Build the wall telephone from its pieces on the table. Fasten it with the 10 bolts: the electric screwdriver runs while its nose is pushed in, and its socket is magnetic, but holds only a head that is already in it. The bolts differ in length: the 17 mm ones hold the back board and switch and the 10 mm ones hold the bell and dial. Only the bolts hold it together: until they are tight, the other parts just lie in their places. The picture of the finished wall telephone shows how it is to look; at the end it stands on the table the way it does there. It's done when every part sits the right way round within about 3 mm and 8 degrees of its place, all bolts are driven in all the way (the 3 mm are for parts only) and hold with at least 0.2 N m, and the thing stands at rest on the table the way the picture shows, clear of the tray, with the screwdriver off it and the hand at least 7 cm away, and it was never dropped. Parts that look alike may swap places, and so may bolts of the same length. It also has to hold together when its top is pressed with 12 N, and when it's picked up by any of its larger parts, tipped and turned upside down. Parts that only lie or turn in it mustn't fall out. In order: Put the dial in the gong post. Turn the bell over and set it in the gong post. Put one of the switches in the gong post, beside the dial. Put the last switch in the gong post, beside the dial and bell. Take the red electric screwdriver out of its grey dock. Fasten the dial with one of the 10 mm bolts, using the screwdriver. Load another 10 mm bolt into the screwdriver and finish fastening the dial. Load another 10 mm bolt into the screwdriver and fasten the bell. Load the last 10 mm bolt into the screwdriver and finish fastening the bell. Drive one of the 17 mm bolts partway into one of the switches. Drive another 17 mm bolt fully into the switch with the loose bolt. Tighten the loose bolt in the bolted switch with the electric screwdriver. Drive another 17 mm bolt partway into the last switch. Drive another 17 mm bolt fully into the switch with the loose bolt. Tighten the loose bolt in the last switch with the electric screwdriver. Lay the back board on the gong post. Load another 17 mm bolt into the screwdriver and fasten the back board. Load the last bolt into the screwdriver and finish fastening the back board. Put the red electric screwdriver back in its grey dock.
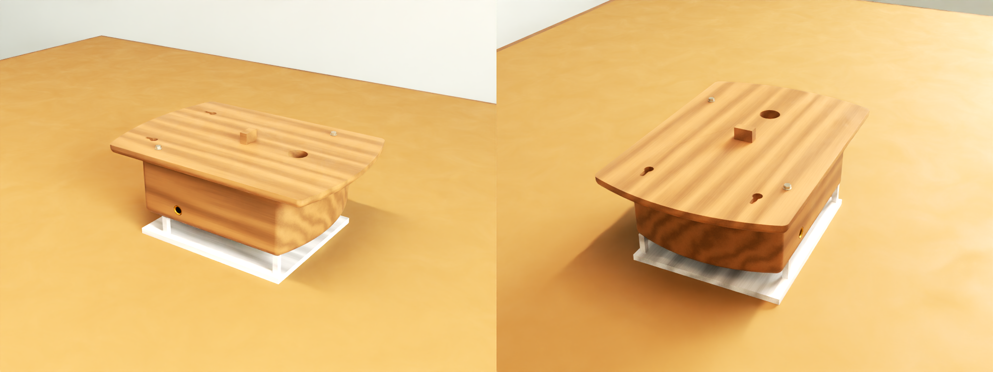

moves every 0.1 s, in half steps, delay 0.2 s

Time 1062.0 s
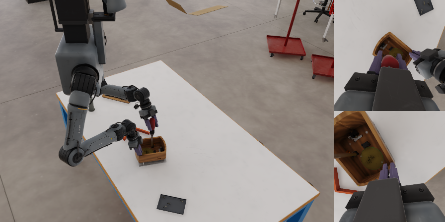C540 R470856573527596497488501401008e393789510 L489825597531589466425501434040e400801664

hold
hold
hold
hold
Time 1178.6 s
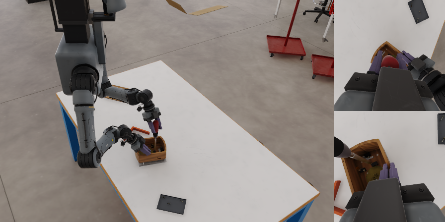C540 R484855573563578499498500400008e417785501 L495822588532588465425502434040e409800659

hold
hold
hold
hold
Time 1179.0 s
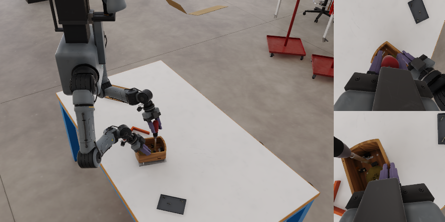C540 R484855573563578499498500400008e417785501 L495822588532588465425501434040e408800659

hold
hold
hold
hold
hold
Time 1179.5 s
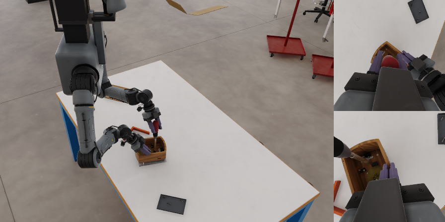C540 R484855573563578499498500400008e417785501 L495822588532588465425501434040e408800659

hold
hold
hold
hold
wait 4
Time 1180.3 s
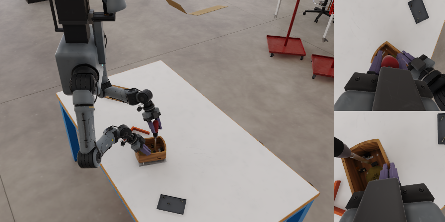C540 R484855573563578499498500400008e417785501 L495822588532588465425502434040e408800658

hold
hold
hold
hold
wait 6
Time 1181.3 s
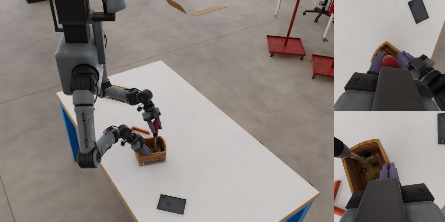C540 R484855573563578499498500400008e417785501 L495822588532588465425502434040e408800658

hold
hold
hold
hold
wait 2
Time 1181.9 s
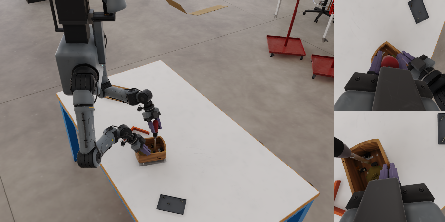C540 R484855573563578499498500400008e417785501 L495822588532588465425501434040e408800659

hold
hold
hold
hold
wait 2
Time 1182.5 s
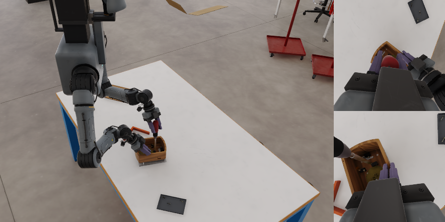C540 R484855573563578499498500400008e417785501 L495822588532588465425501434040e408800658

hold
hold
hold
hold
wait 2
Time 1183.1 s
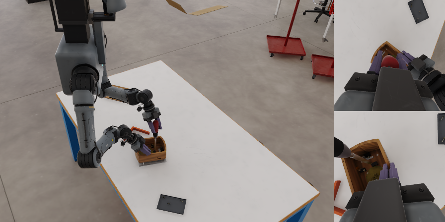C540 R484855573563578499498500400008e417785501 L495822588532588465425501434040e408800659

hold
hold
hold
hold
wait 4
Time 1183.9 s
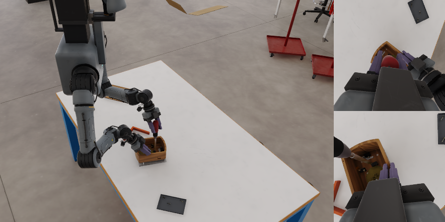C540 R484855573563578499498500400008e417785501 L495822588532588465425501434040e408800658

hold
hold
hold
hold
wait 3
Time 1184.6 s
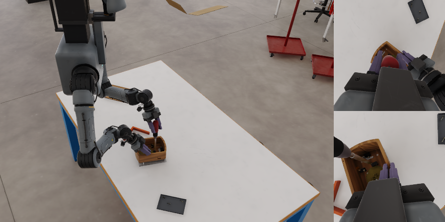C540 R484855573563578499498500400008e417785501 L495822588532588465425501434040e408800658

hold
hold
hold
hold
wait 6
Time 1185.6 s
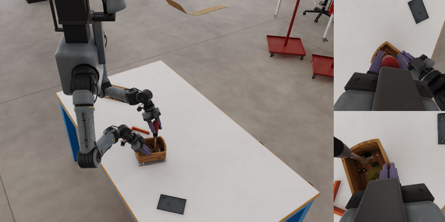C540 R484855573563578499498500400008e417785501 L495822588532588465425501434040e408800659

hold
hold
hold
hold
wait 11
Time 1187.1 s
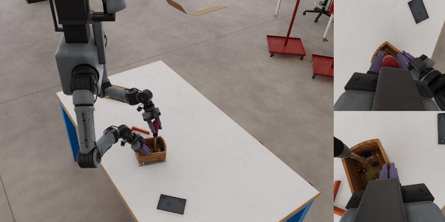C540 R484855573563578499498500400008e417785501 L495822588532588465425501434040e408800659

hold
hold
hold
hold
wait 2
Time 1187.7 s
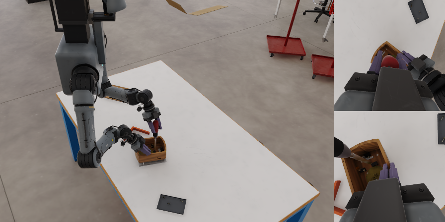C540 R484855573563578499498500400008e417785501 L495822588532588465425501434040e408800658

L498500501
L498496501
L498496501
hold
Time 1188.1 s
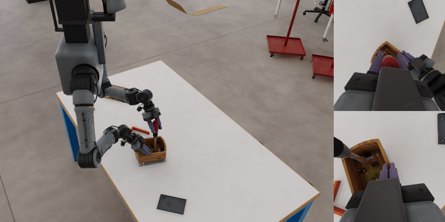C540 R484855573563578499498500400008e417785501 L495822588532588465425501434040e408800659

L502498499
hold
L501498502
L500500504
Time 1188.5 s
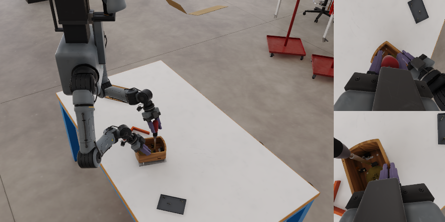C540 R484855573563578499498500400007e417785501 L495822588532588465425501434040e409800658

L497500502
L496500498
L502500499
L505500501
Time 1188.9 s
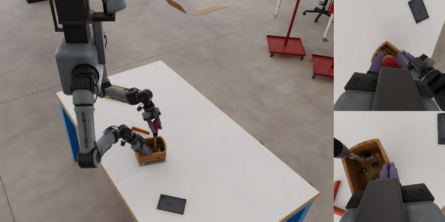C540 R484855573563578499498500400008e417785501 L494822588532588465425501434040e408800659

L502498503
L497498502
L498498497
L501498495
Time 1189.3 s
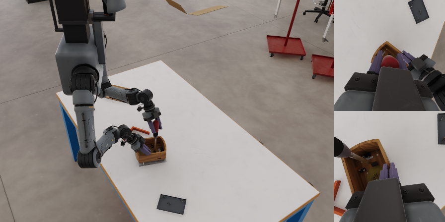C540 R484855573563578499498500400008e417785501 L495822588532588465425501434040e408800659

L503500501
L500500504
L495500503
L495500499
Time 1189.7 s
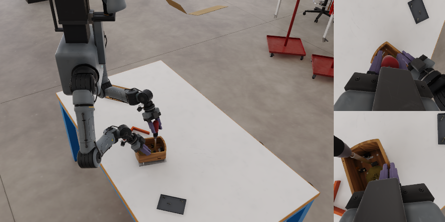C540 R484855573563578499498500400008e417785501 L495822588532588465425501434040e408800658

L499500498
L505498501
L502498503
L498500504
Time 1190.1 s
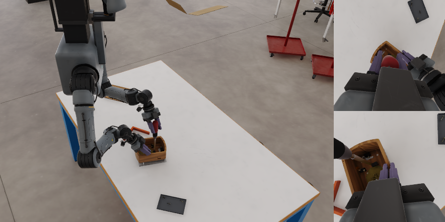C540 R484855573563578499498500400007e417785501 L495822588532588465425501434040e408800658

L498502501
L502502499
hold
hold
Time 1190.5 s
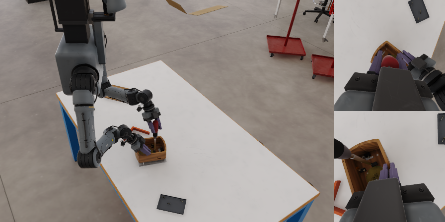C540 R484855573563578499498500400008e417785501 L495823588532588465425501434040e408800658

hold
hold
hold
hold
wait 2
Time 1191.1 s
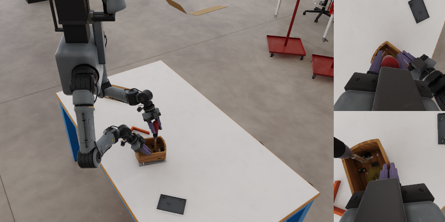C540 R484855573563578499498500400008e417785501 L495823588532588465425501434040e408800658

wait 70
L499498498
L499500498
L500502500
L500504500
L502504499
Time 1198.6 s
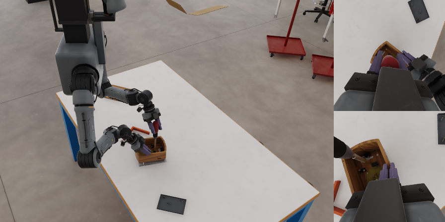C540 R484855573563578499498500400008e417785501 L495823588532588465425501434040e408800658

L500504500
L500502500
L500502500
L501502502
